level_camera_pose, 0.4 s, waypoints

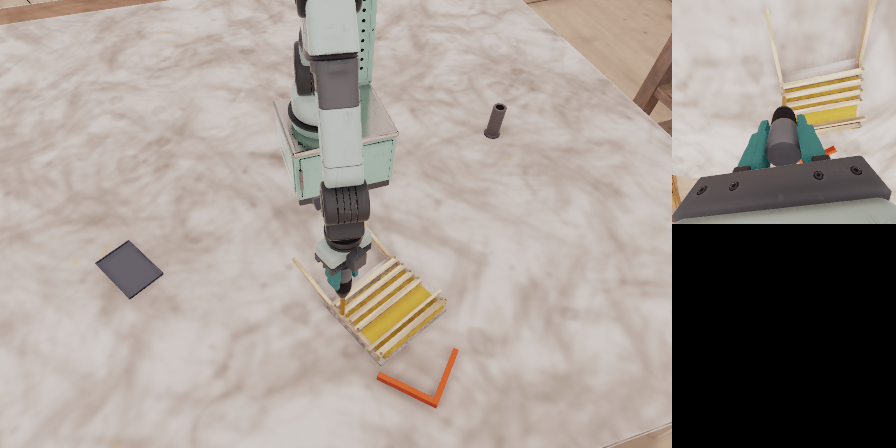R 14 818 522, 0 100 1, 77 -1 64, 36. Camera 1010, 0 78 62, 100 0 0
R503704381500600501577499564036

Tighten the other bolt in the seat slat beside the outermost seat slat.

R504704381500600501577500564000
